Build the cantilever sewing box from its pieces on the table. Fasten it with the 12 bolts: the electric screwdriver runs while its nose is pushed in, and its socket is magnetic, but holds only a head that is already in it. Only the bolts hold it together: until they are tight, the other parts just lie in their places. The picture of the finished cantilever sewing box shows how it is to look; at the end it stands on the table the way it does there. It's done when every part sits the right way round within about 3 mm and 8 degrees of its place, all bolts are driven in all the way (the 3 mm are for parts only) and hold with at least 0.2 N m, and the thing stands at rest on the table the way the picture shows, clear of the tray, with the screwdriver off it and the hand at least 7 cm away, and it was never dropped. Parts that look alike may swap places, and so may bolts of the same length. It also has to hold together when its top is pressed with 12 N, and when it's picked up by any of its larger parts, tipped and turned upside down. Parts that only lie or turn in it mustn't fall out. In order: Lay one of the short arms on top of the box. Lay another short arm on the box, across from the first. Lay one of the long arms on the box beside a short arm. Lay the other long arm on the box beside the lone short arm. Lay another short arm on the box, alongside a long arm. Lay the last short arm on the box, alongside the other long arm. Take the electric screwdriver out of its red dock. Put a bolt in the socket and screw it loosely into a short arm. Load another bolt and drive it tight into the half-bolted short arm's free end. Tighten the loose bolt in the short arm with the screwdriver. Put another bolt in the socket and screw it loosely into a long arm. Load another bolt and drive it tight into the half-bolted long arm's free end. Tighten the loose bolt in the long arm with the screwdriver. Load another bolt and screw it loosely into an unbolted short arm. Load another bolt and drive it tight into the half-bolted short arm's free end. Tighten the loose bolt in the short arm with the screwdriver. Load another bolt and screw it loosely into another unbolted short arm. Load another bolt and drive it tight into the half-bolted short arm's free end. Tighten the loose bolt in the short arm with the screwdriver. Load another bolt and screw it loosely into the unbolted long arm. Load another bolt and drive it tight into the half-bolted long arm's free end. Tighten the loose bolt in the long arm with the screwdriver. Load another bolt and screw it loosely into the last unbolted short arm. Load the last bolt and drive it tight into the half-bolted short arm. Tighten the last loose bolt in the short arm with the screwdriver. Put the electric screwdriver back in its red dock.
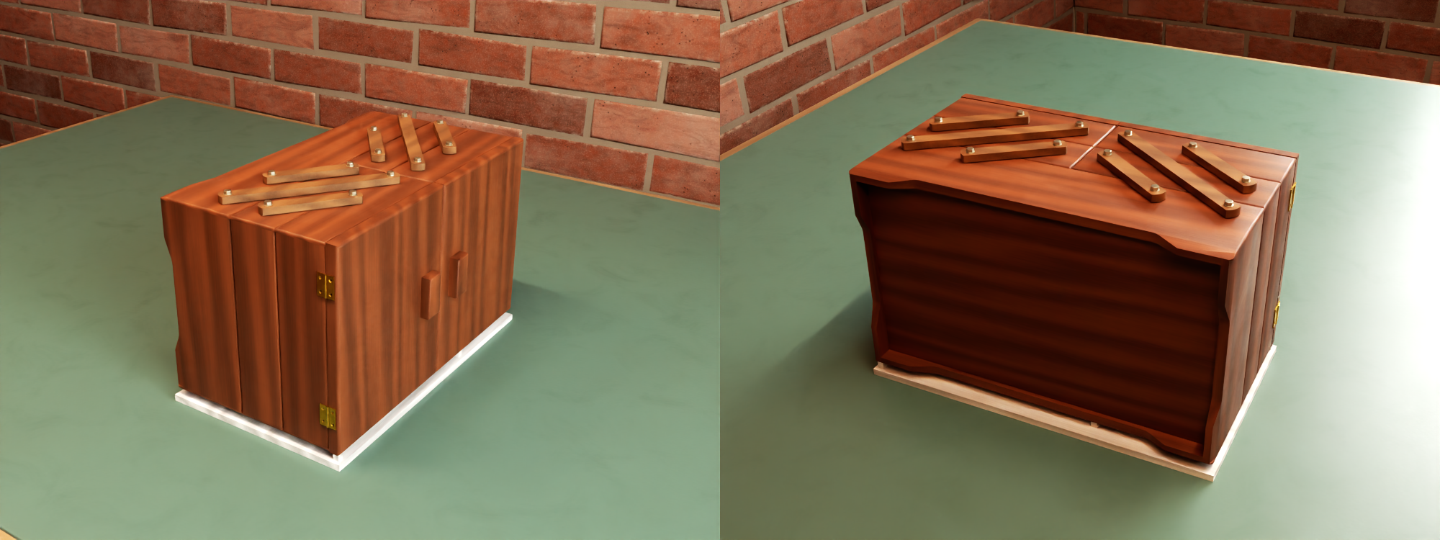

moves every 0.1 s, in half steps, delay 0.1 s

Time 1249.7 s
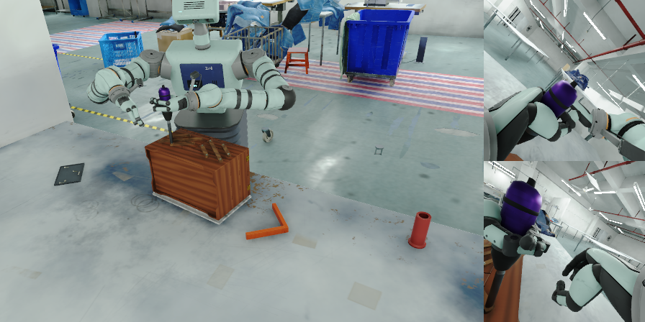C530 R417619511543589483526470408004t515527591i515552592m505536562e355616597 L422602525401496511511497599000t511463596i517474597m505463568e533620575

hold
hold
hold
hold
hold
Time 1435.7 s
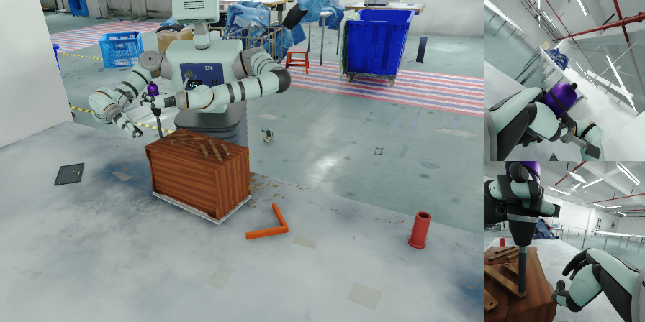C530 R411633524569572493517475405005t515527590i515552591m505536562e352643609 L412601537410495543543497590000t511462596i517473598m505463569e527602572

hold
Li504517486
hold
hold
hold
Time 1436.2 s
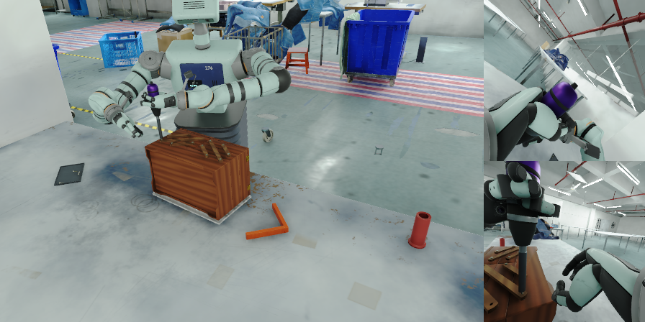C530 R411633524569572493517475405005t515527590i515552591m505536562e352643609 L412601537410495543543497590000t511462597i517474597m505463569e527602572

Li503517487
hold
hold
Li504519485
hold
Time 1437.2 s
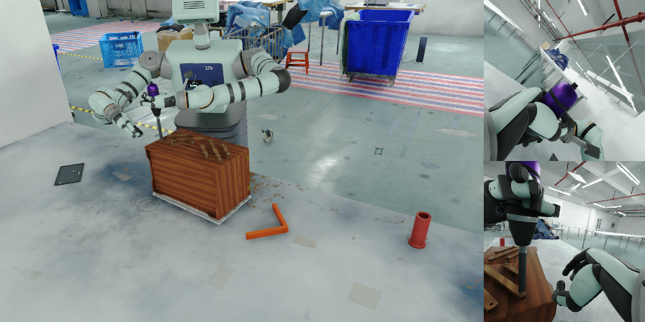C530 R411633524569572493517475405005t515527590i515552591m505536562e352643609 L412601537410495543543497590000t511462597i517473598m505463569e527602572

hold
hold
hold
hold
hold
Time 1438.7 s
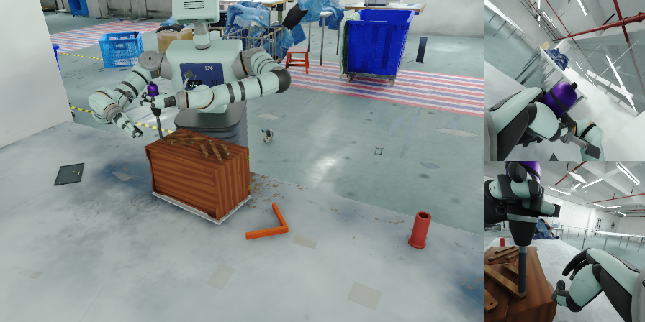C530 R411633524569572493517475405005t515527590i515552591m505536562e352643609 L412601537410495543543497590000t511462597i517473597m505463569e527602572

hold
Li504519484
L498500502
L492498504
L488498507i504518486
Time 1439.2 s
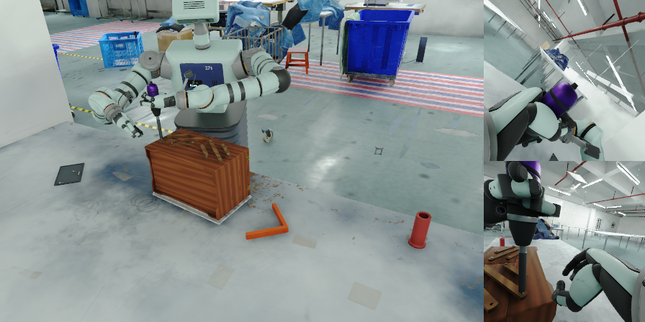C530 R411633524569572493517475405005t515527590i515552591m505536562e352643609 L412601537410495543543497590000t511462597i517474597m505463569e527602572

L488498507
L490498505
Li504519484
L498500504
L504500502
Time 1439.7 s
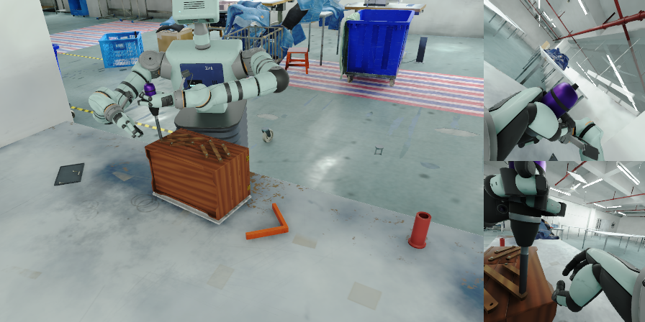C530 R411633524569572493517475405005t515527590i515552591m505536562e352643609 L410601538410496543543496590000t511462597i517473597m505463568e526602572

L508498500i504518486
L506498502
hold
Li504519484
hold
hold
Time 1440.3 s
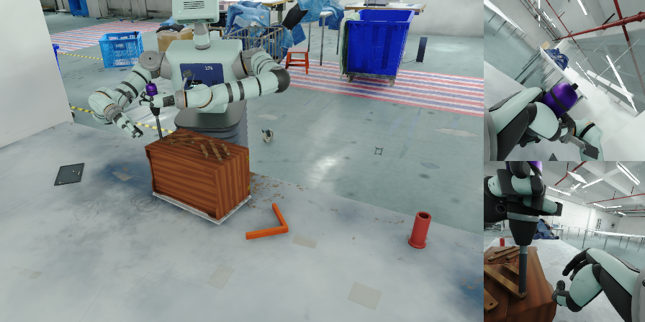C530 R411633524569572493517475405005t515527590i515552591m505536562e352643609 L411600537410495543543497590000t511462596i517473598m505463569e527602572

Li504518486
hold
hold
Li504519484
hold
hold
Li504518486
hold
hold
Li504519484
hold
hold
Li504518486
hold
hold
Li504519484
hold
hold
Li504518486
hold
hold
Li504519484
hold
hold
Li504518486
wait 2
Li504519484
L500498502
L500494502
L502492502i504518486
hold
L504494504
Li504519484
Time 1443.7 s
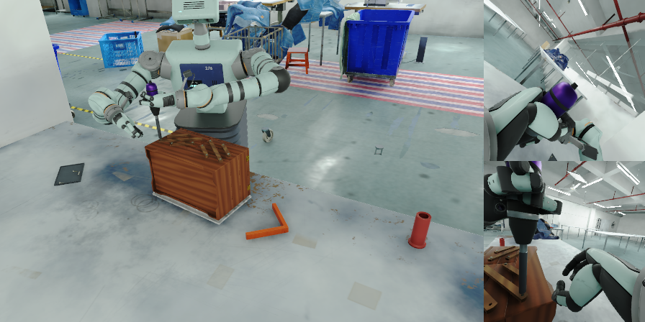C530 R411633524569572493517475405005t515527590i515552591m505536562e352643609 L412600537410494543543496590000t511462596i517473598m505463569e527602572

L504498504
L502500504
L502502504i504518486
L502502504
L504504500
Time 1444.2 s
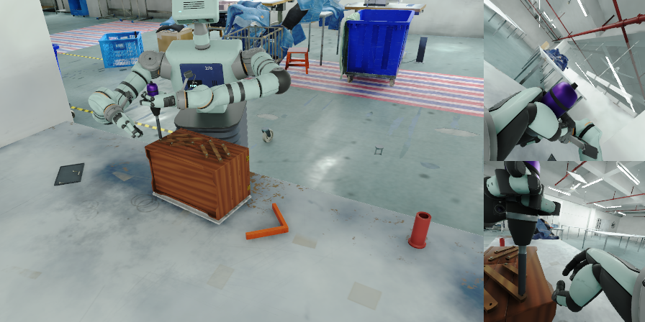C530 R411633524569572493517475405005t515527590i515552591m505536562e352643609 L412600538410494543543497590000t511462597i517473598m505463569e527603573

L508502496i504519484
L510502493
L510502495
L508500498i504518486
hold
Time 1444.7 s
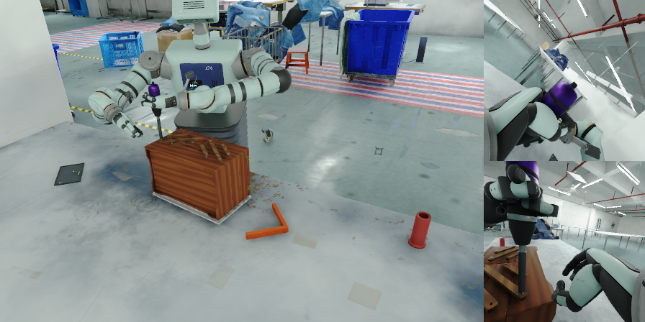C530 R411633524569572493517475405005t515527590i515552591m505536562e352643609 L414601536410494543543497590000t511462597i517474597m505463569e528602573

L500502504
L492502508i504519484
L490500509
hold
Li504518486
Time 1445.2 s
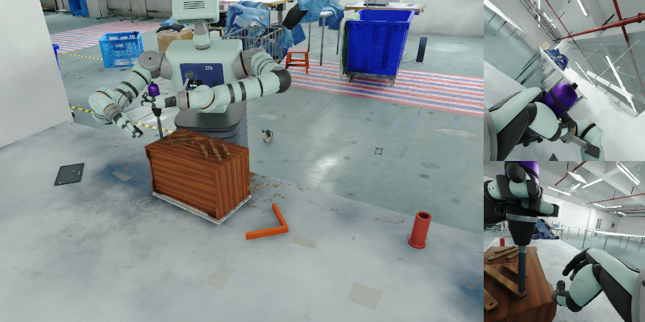C530 R411633524569572493517475405005t515527590i515552591m505536562e353643609 L413601537410495543543497590000t511462597i517474597m505463569e528602573

hold
hold
Li504519484
hold
hold
Li504518486
hold
hold
Li504519484
hold
hold
Li504518486
hold
hold
Li504519484
hold
hold
Li504518486
hold
hold
Li504519484
hold
hold
Li504518486
hold
hold
Li504519484
hold
hold
Li504518486
hold
hold
Li504519484
hold
hold
Li504518486
hold
hold
Li504519484
hold
hold
Li504518486
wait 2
Li504519484
L496502500
L492502500
L490502503i504518486
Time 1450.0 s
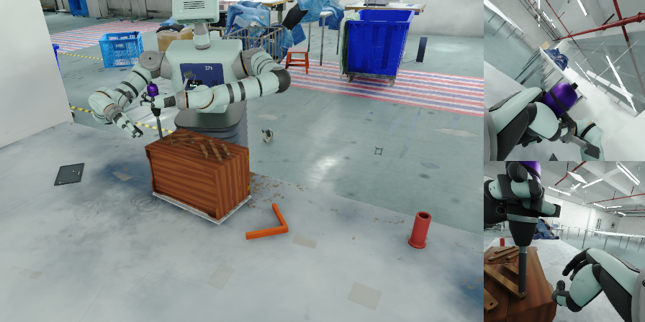C530 R411633524569572493517475405005t515527590i515552591m505536562e352643609 L412601537410495543543497590000t511462597i517474597m505463569e527602572

L492502502
hold
Li504519484
L506500500
L510500499
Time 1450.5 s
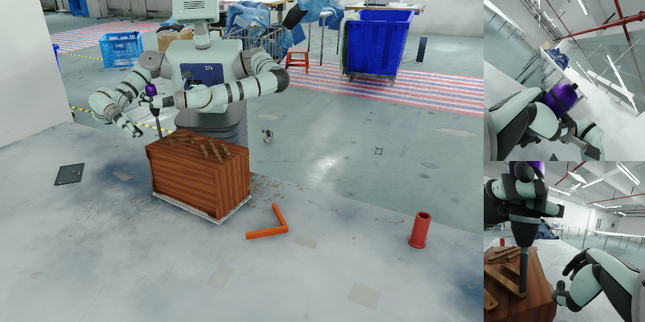C530 R411633524569572493517475405005t515527590i515552591m505536562e353643609 L411601537410496543543496590000t511462597i517473597m505463569e526602572

L506500500i504518486
hold
hold
Li504519484
hold
hold
Li504518486
hold
hold
Li504519484
hold
hold
Li504518486
hold
hold
Li504519484
hold
hold
Li504518486
hold
hold
Li504519484
hold
hold
Li504518486
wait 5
L502496502
L502490502
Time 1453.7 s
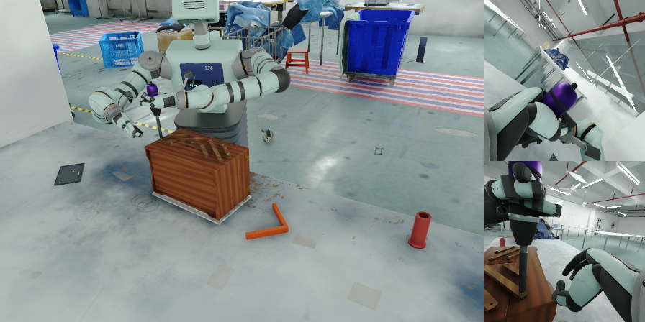C530 R411633524569572493517475405005t515527590i515552591m505536562e352643609 L412601537410495543543496590000t511462597i517473598m505463569e527602572

L500490504
L498492506
L498494508
L498494506
L498496506
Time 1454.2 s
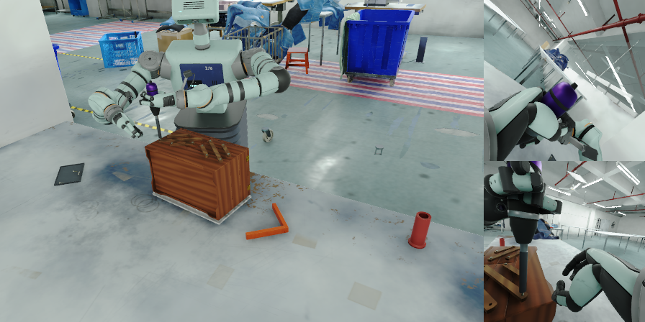C530 R411633524569572493517475405005t515527590i515552591m505536562e352643609 L412600537410494543543497590000t511462597i517473598m505463569e527602572

L498496506
L500498506
L500500504
L500502504
L502504504
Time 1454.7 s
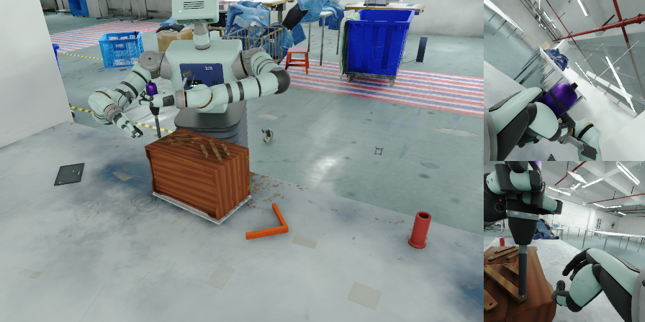C530 R411633524569572493517475405005t515527590i515552591m505536562e352643609 L411600538410494543543497590000t511462597i517474597m505463569e527603572

L504502502
L508502498
L510502493
L510502493i503517486
hold
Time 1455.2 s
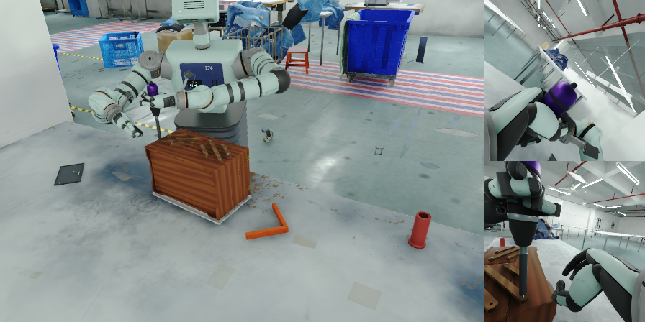C530 R411633524569572493517475405005t515527590i515552591m505536562e352643609 L412601537410494543543497590000t511462597i517474597m505463569e527603572

hold
L498500504
L494500508i504517486
L494500508
hold
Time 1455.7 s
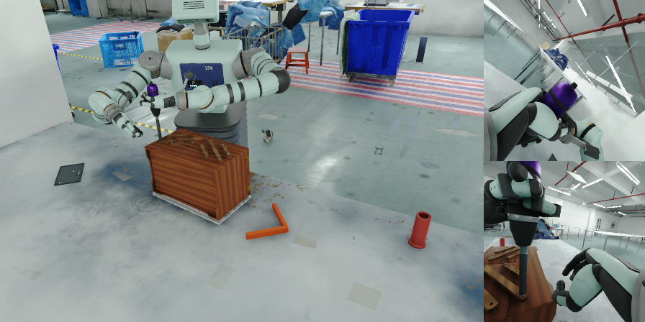C530 R411633524569572493517475405005t515527590i515552591m505536562e352643609 L412601537410495543543497590000t511462597i517474597m505463569e527603572

Li503517487
hold
hold
Li504519485
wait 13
Li504518486
hold
hold
Li504519484
hold
hold
Li504518486
hold
hold
Li504519484
hold
hold
Li504518486
hold
hold
Li504519484
hold
hold
Li504518486
hold
hold
Li504519484
hold
L502498502
L500492502i504518486
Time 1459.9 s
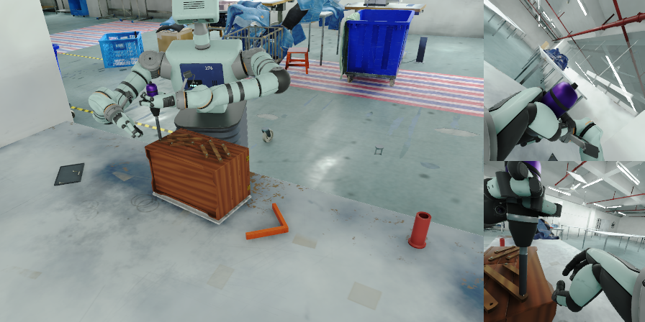C530 R411633524569572493517475405005t515527590i515552591m505536562e352643609 L411601538410495543543497590000t511462597i517474597m505463569e527603572

L500488502
L500488504
L500492506i504519484
hold
L500496506
